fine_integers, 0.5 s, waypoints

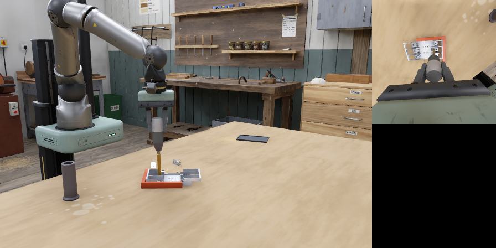R 560 -33 186, -2 4 -100, -76 -64 -2, 36. Base. Camera 1281 -792 430, -61 76 -22, 78 62 0
56048,-3304,18628,-28184,13098,499,3568,0,0,0

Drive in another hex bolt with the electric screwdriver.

55945,-3264,18546,-28273,13183,812,40,1,3,-1
